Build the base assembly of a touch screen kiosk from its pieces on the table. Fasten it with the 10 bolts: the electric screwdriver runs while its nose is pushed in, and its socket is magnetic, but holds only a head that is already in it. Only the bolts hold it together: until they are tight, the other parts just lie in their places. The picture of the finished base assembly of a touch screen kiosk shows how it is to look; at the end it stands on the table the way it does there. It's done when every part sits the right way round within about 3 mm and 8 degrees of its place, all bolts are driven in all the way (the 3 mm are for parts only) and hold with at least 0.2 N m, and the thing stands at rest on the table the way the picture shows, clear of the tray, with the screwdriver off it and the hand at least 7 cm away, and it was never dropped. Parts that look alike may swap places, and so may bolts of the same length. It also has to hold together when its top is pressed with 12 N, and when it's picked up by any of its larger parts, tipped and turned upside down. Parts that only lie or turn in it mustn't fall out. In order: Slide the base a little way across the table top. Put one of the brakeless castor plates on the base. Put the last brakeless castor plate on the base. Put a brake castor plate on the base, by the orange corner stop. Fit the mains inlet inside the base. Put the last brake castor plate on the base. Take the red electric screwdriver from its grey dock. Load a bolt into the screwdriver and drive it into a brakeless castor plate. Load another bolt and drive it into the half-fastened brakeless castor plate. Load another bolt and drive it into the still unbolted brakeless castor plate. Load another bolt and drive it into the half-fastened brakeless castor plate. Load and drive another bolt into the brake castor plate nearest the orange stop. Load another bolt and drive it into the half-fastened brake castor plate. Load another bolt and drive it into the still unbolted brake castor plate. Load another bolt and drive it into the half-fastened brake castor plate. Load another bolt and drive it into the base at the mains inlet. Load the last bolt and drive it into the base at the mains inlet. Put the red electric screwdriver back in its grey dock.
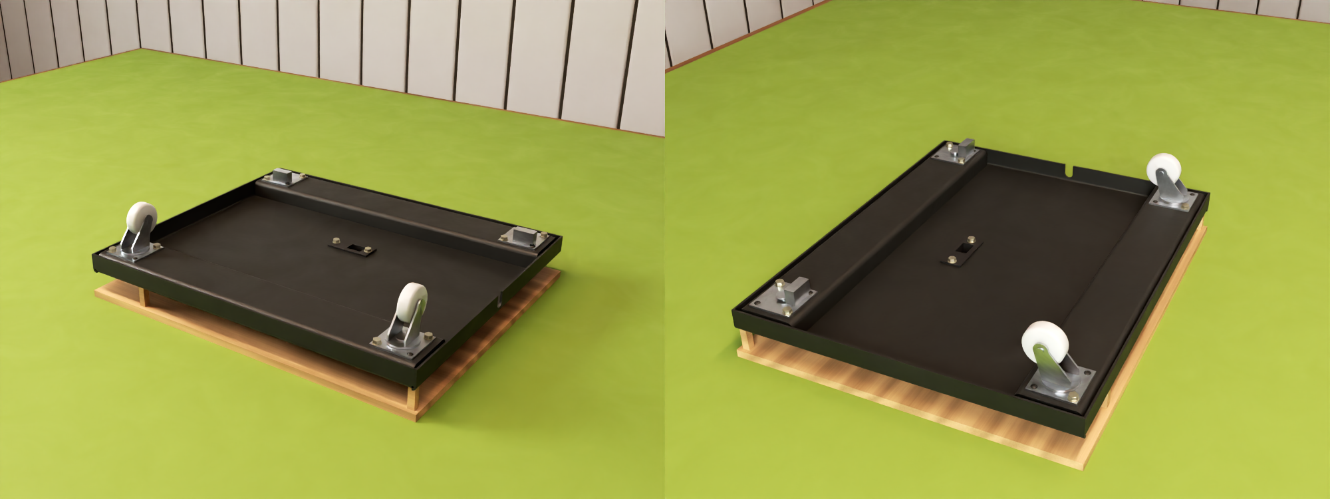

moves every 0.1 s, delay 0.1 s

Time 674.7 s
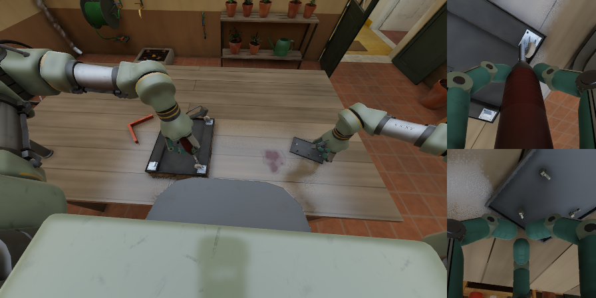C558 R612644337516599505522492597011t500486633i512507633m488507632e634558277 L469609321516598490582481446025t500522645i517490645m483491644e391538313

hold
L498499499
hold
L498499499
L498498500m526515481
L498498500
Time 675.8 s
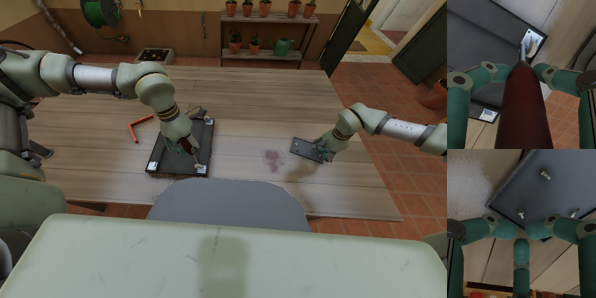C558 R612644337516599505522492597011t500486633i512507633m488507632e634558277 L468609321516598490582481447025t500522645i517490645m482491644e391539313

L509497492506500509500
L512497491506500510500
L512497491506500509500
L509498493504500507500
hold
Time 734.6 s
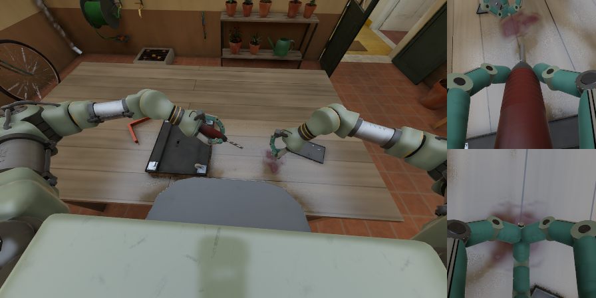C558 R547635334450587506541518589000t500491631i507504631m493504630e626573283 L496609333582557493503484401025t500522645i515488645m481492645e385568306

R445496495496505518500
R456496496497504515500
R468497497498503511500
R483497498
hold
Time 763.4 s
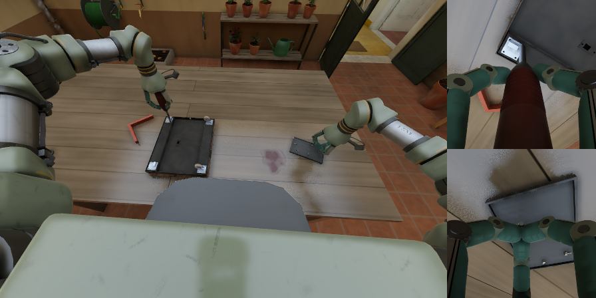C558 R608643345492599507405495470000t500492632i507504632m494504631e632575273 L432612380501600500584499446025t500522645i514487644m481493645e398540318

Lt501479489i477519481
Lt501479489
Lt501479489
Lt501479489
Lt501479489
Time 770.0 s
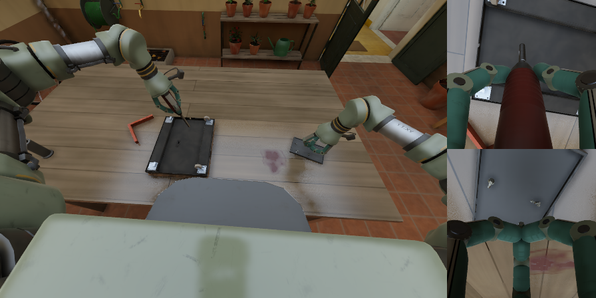C558 R593639342480598507447496415000t500492632i507504632m494504631e632573273 L452604363533594498557478421025t500522645i515488645m482492645e387542310

R463495492512452505500 L547502462509521476500
R464495492513453505500 L548503462510520476500
R463496492515453505500 L548504463512519476500
R464496494516453506500 L548504464513518476500e497531494
R464497494517454506500 L546504465514517476500
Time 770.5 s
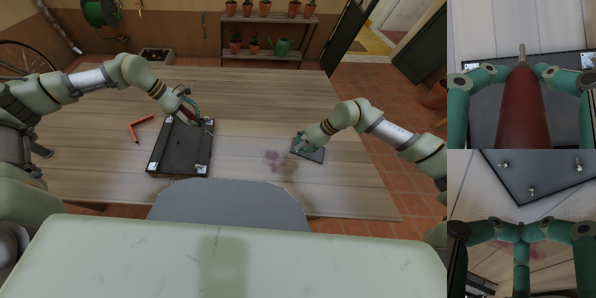C558 R578638339469595506513511401000t500492632i507504632m494504631e631574275 L472606348561579496524477406025t500522645i515488645m482492645e382554305

R464497494517454505500 L545504466514515477500
R465497493518455505500 L542507470512512481500
R465497493520455505500 L539510476509508486500t501478489
R465497494521455506500t500503499 L532511484505505491500t501478489
R465497495522456506500 L523509491
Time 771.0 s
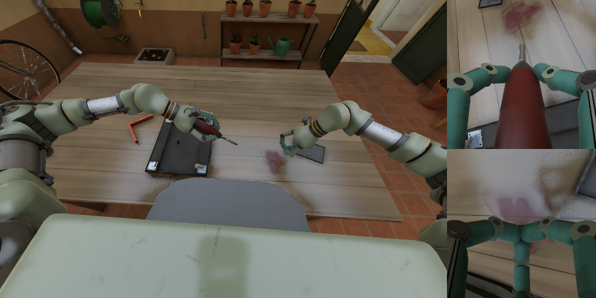C558 R563636336458591505567535435000t500492632i507504632m494504631e629575277 L491608336580559494499491400025t500522645i515488645m482492645e383566304

R464497495523457506500 L513505495
R463497493524457506500
R462497492525458506500 L502499498
R463495493526458506500
R464495494527459506500
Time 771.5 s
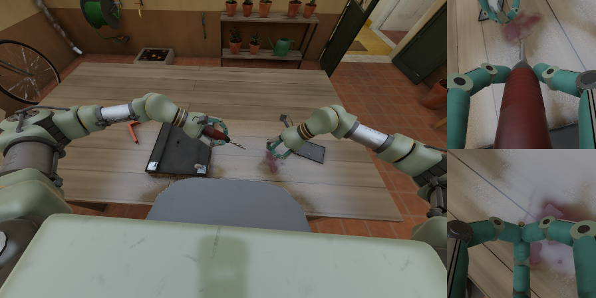C558 R548636334447585504585553500000t500492632i507504632m494504631e626578280 L497611334583556494497493400025t500522645i515488645m482492645e386570306

R465494493528460506500
R466495492528461506500
R466496491528463506500 L499498499
R470497493524468505500
R476498496519476504500
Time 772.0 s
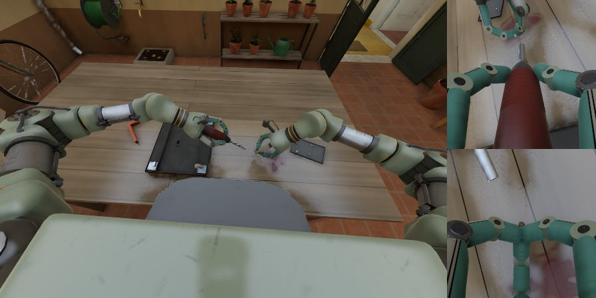C558 R532634332437578503558544569000t500492632i507504632m494504631e622582285 L497611334583556494497493400025t500522645i515488645m482492645e386570306

R485498498512485503500
hold
R497499499503497501500 Lt501478489
Lt501478489
Lt501478489
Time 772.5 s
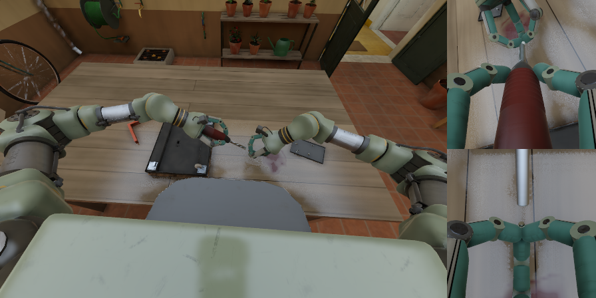C558 R527634331434575502543535583000t500492632i507504632m494504631e620583286 L497611334583556494497493400025t500522645i515488645m482492645e386570306

Lt501478489i476520480
Lt501478489
Lt501478489
Lt501478489
Lt501478489
Lt501478489
Lt501478489
Lt501478489
Lt501478489
Lt501478489
Lt501478489
Lt501478489
Lt501478489
Lt501478489
Lt501478489
Lt501478489
Lt501478489
Lt501478489
Lt501478489
Lt501478489
Lt501478489
Lt501478489
Lt501478489
Lt501478489
Lt501478489
Lt501478489
R499497499499500499500 Lt501478489
R497494500498499499500 Lt501478489
R494492501497498499500 Lt501478489
R492491501497498499500 Lt501478489m526512483
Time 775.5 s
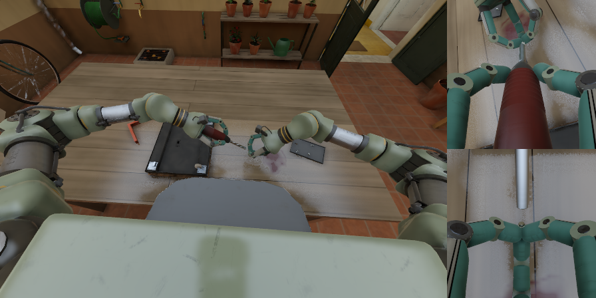C558 R526633332434575501542536583000t500492632i507504632m494504631e620582287 L497611334583556494497493400025t500522645i515488645m482492645e386570306

R492492500 Lt501478489
Lt501478489
R497495499 Lt501478489
R499496499 Lt501478489
R499496499 Lt501478489
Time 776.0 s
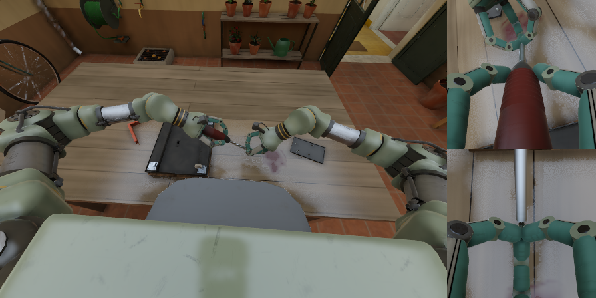C558 R524631332435576498542537583000t500492632i507504632m494504631e618581290 L497611334583556494497493400025t500522645i515488645m482492645e386570306

R499498499 Lt501478489
R498499499 Lt501478489
Lt501478489
R498500499 Lt501478489
R498500499 Lt501478489
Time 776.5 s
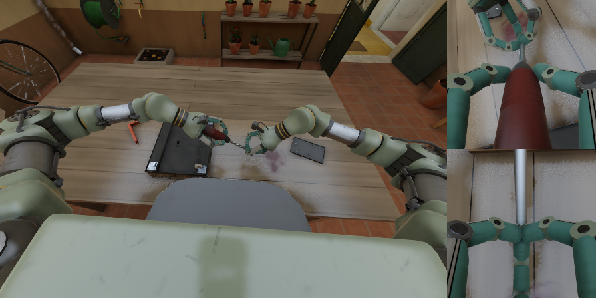C558 R523630332435576499542537583000t500492632i507504632m494504631e618581290 L497611334583556494497493400025t500522645i515488645m482492645e386570306

R498499499500500499500 Lt501478489
R498498499500500497500 Lt501478489
R499497499499500495500 Lt501478489
R499497499499500492500 Lt501478489
R499496499499500491500 Lt501478489
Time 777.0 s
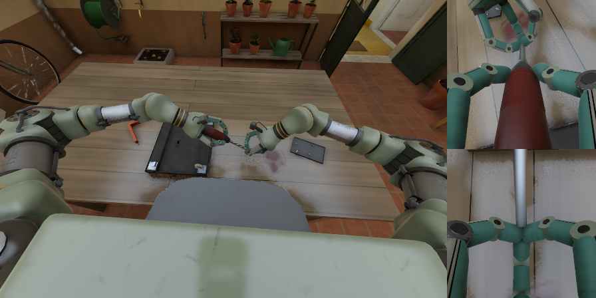C558 R523631332438578498543536583000t500492632i507504632m494504631e617581291 L497611334582556494497493400025t500522645i515488645m482492645e386570306

R499496499500500491500 Lt501478489
R500497499500500493500 L500497499497497501500t501478489
R500497499500500495500 L500497499491493501500t501478489
L500497498493495501500t501478489
L500498498502501500500t501478489
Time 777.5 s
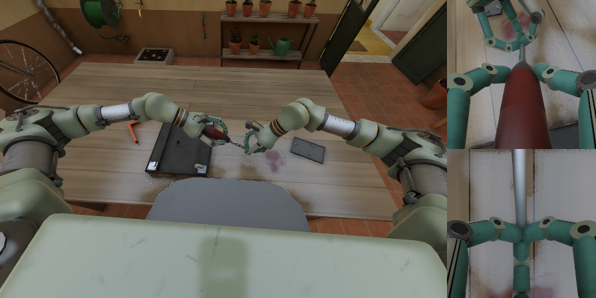C558 R523630332446584498547532583000t500492632i507504632m494504631e614577296 L497611334582557494502487401025t500522645i515488645m482492645e386570306

L500498498512508499500t501478489
L500498498517512498500t501478489
R500498499 L500498498511508499500t501478489
L499498499500500500500t501478489i476521480
L499498499493495501500t501478489
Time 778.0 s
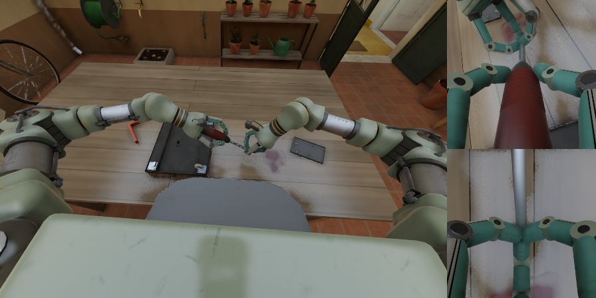C558 R523630332447584498547532583000t500492632i507504632m494504631e614577296 L497611334582556494492501400025t500522645i515488645m482492645e386570306

L499497499493495501500t501478489
L497495500t501478489
L493492500t501478489
L490490500t501478489
L488489500t501478489
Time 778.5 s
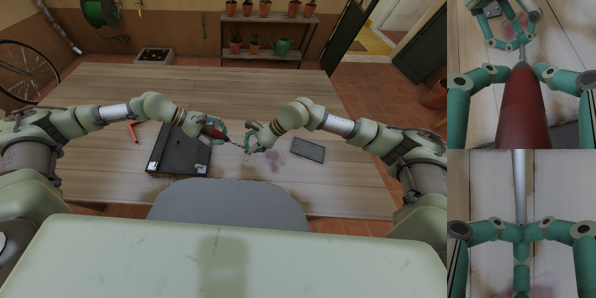C558 R523630332446584498547532583000t500492632i507504632m494504631e614577296 L496610334582557494497494400025t500522645i515488645m482492645e385570305

Rt500503498i495497497m504497498 L490491499t501478489
Rt500504498i494497496m505497497 L501499499t501478489
Rt500504497i493496495 L505501498t501478489
Rt500505497m506496496 Lt501478489
Lt501478489
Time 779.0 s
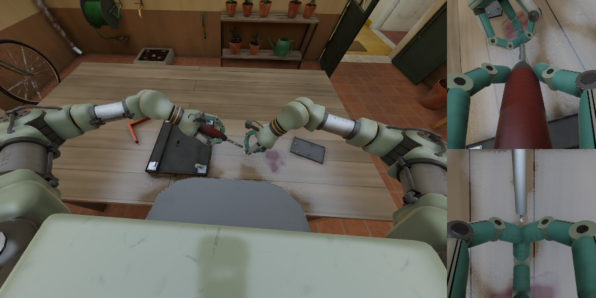C558 R523630332447584498547532583000t500493632i506503632m494503631e614577296 L495609334582556494497494400025t500522645i515488645m482492645e384569304

Lt501478489
Lt501478489
Lt501478489
Lt501478489
Lt501478489
Lt501478489
Lt501478489
Lt501478489
Lt501478489
Lt501478489
Lt501478489
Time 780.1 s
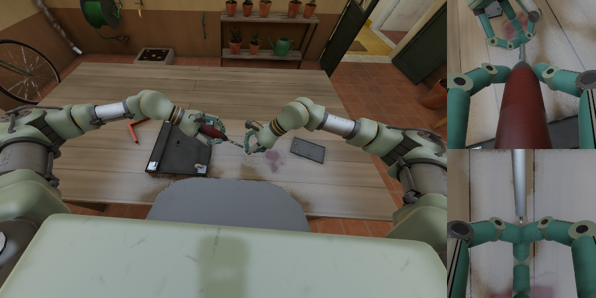C558 R523630332446584498547532583000t500493632i506503632m494503631e614577296 L495609334582557494497494400025t500522645i515488645m482492645e384569304

Lt501478489
Lt501478489
Lt501478489
Lt501478489
Lt501478489
Lt501478489
Lt501478489
Lt501478489
Lt501478489i476520480
Lt501478489
Lt501478489
Lt501478489
Lt501478489
Lt501478489
Lt501478489
Lt501478489
Lt501478489
Lt501478489
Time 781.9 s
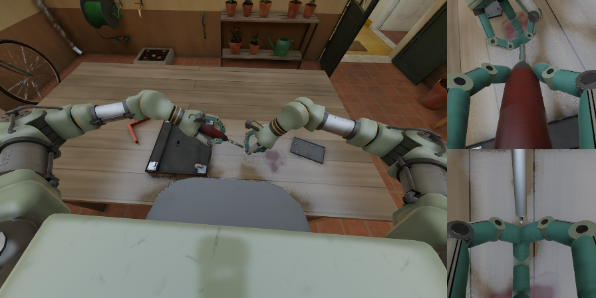C558 R523630332446584498547532583000t500493632i506503632m494503631e614577296 L495609334582557494497494400025t500522645i515488645m482492645e384569304

Lt501478489
Lt501478489
Lt501478489
Lt501478489
Lt501478489
Lt501478489
Lt501478489
Lt501478489
Lt501478489
Lt501478489
Lt501478489
Lt501478489
Lt501478489
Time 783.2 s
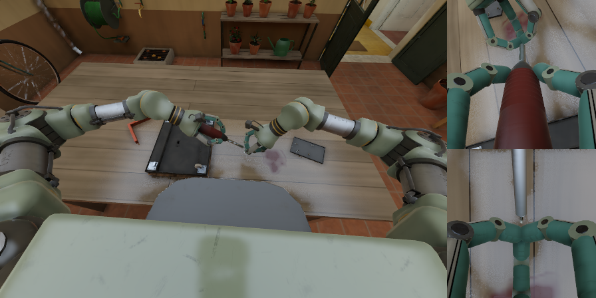C558 R523630332446584498547532583000t500493632i506503632m494503631e614577296 L495609334582557494497494400025t500522645i515488645m482492645e384569304

Lt501478489
Lt501478489
Lt501478489
Lt501478489
Lt501478489
Lt501478489
Lt501478489
Lt501478489
Lt501478488
Lt501478488
Lt501478488
Lt501478489
Lt501478489
Lt501478489
Lt501478488
Lt501478488
Lt501478488
Lt501478489
Lt501478489
Lt501478489
Lt501478488
Lt501478488
Lt501478488
Lt501478489
Lt501478489
Lt501478489
Lt501478488m525512483
Lt501478488
Lt501478489
Lt501478489
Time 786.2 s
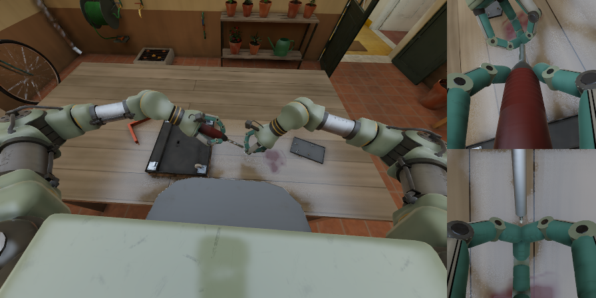C558 R523630332446584498547532583000t500493632i506503632m494503631e614577296 L495609334582557494497494400025t500522645i515488645m482492645e384569304

Lt501478489
Lt501478488
Lt501478488
Lt501478489
L497496499t501478489
R501499499500501500500 L493493500500499501500t501478489
R504499500497506499500 L484490505498498503500t501478488
R507500501493513498500t500503498i495498497m505497497 L476488510497495506500t501478488
R513501504488524497500t500504497i494497496m506497496 L468488518494492510500t501478489
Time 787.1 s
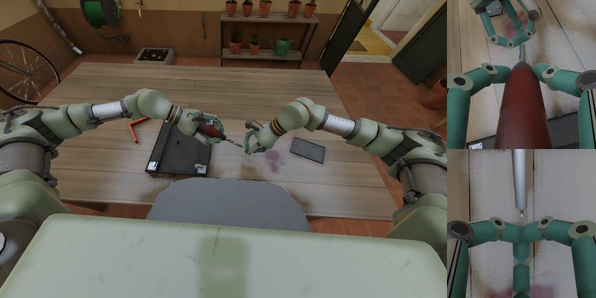C558 R523630332447585498548532582000t500493632i506503632m494503631e614577296 L493607334582557494498493400025t500522645i515488645m482492645e383568303

R517502506483533496500t500503498i495498497m504498497 L462488524492489514500t501478489
R522502508481539496500t500504497i494497496m506497496 L458489528491487517500t501478489
R525502508480542496500 L456490531491485518500t501478489
R526503508480544496500t500503498i495498497m504498497 L455491532492484518500t501478488
R526503507480544497500t500499499i499500499m500500499 L455491532492483517500t501478488
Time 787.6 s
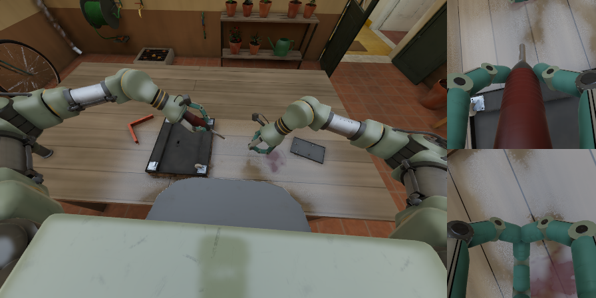C558 R531631335451587501579543544000t500493632i506503632m494503631e617577293 L477604344570571499515484402025t500522645i515488645m482492645e379558302

R526504507481545497500t500497501i502502501m497501501 L454490531493483517500t501478489
R527504507481545498500t500496501i503503501m497502501 L454489529493482517500t501478489
R527504507482545498500i503502501 L455490528494482517500t501478489
R526504507482545498500m498501501 L455491528495481517500t501478489e506476506
R525503507483545498500 L456492529496481517500t501478489
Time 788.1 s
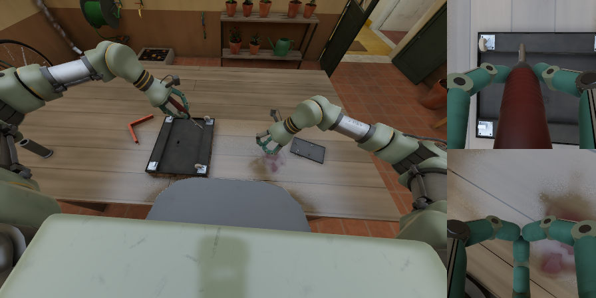C558 R541633338457590506587543476004t500489633i508505633m491505632e620578289 L458601357551586505542480412025t500522645i515488645m482492645e379548302

R524502507484546499500t500499500i501501500m499501500 L456492530497481517500t501478489
R525503507485546500500 L457494531498481516500t501478489
R525504506486547500500i501501500m499501500 L457495531499480516500t501478489
R526504507486547500500 L458497531499480515500t501478489
R526505506487547501500t500499500i501501500 L460500529500481515500t501478489
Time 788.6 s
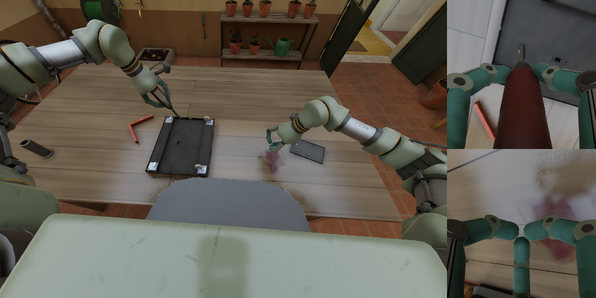C558 R552635342464593511552529420008t500488633i510506633m490506632e622580285 L438601370528595511568489428025t500522645i515488645m482492645e382541305

R526504507487547502500 L466506524500484513500t501478489
R526505507488547502500t500499500i501501500m499501500 L474510518501487510500t501478489
R526504508489547502500i501500500 L483511511501492506500t501478489
R526503508489547502500t500499500 L491509505t501478489
R526503508490547503500m499500500 L496505501t501478489
